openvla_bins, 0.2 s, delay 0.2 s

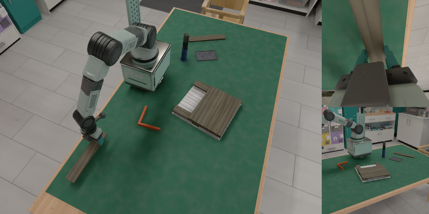R -335 173 1142, 0 56 83, -90 -35 24, 51. Camera 1108, 0 -56 -83

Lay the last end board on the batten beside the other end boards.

159 115 133 128 101 89 111
